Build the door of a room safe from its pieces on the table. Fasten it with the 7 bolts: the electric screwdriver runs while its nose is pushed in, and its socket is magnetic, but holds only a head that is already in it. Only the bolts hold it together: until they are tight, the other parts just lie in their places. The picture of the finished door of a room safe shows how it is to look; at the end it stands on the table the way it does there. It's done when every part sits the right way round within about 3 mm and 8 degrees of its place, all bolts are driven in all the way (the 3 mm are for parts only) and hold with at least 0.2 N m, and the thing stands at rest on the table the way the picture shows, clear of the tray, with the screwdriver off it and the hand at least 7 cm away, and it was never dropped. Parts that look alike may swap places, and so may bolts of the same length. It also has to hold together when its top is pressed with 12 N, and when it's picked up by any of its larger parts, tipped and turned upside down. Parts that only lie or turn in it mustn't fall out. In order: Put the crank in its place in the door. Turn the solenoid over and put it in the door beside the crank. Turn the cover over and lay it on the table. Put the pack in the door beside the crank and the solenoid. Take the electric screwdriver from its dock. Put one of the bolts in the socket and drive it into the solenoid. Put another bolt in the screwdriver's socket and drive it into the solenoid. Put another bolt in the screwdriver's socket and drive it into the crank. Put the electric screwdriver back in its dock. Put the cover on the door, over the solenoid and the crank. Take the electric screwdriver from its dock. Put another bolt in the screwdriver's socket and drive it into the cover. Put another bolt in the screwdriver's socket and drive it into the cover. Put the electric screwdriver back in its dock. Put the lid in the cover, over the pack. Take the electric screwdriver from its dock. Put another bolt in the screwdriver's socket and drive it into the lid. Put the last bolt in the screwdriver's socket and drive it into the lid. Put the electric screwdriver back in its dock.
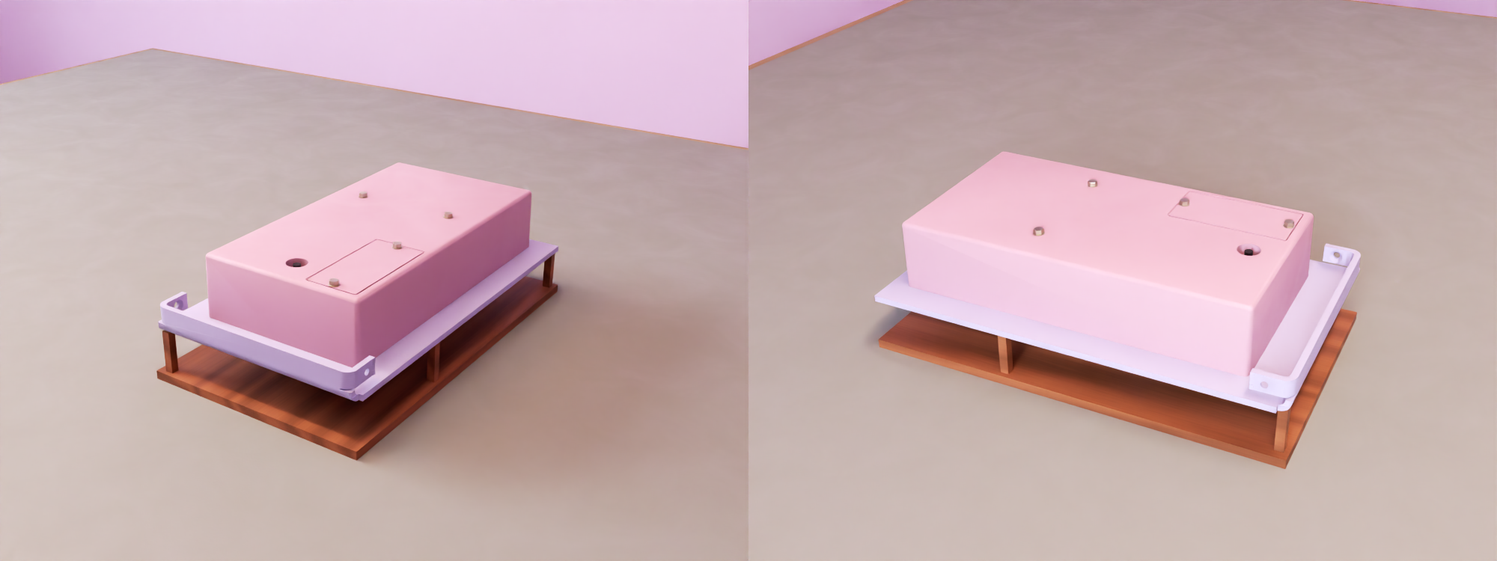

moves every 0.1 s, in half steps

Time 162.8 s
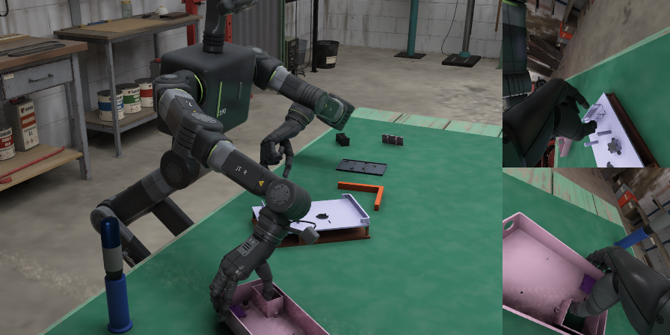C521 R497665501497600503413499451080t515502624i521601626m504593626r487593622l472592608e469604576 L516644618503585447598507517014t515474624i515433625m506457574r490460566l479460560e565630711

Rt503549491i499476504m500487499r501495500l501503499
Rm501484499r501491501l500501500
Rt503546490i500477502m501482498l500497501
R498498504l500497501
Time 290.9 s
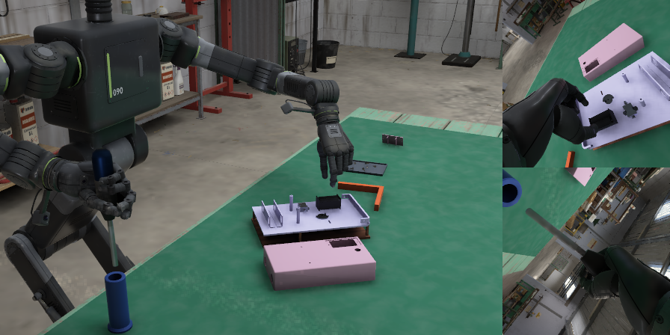C521 R441608486552504415585511552000t516547622i523559624m505552624r490537575l478536573e330560524 L550644609502600497472504596024t515480624i516426625m507457575r490460566l478461559e511600703

hold
hold
hold
hold
hold
hold
hold
hold
hold
hold
hold
hold
hold
hold
hold
hold
hold
hold
hold
Rt500505498
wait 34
Rt499504499
hold
hold
Rt500505498
hold
hold
Ri500498499
hold
hold
hold
hold
hold
hold
hold
hold
hold
hold
hold
hold
hold
hold
Rt500505498
hold
hold
hold
hold
hold
hold
Lt500501501i499498501
Lt500508502i499491502
Lt500519501i499480501
Lt500526499i500474498
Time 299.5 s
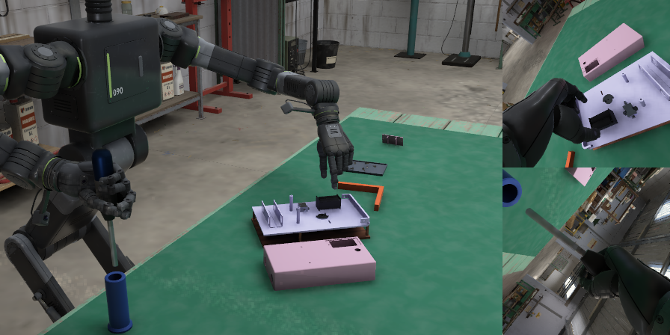C521 R441608486552504415585511552000t516547622i523558624m505552624r490537575l478536573e330560524 L550644609502600497472504596043t515492626i514412627m507457575r490460566l479461559e511600703

Lt501524497i501478497
hold
Lt500507498
hold
hold
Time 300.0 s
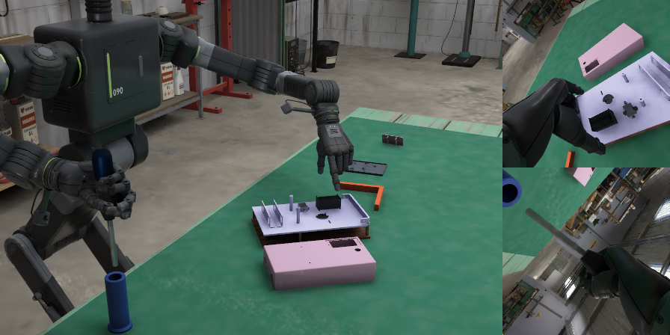C521 R441608486552504415585511552000t517548622i524559624m505552624r490537575l478536573e330560524 L550644609502600497472504596072t515512623i515395624m507457575r490460566l479461559e511600703

Ri500499500
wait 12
R499494501
R499488501
R500478500
R503470500
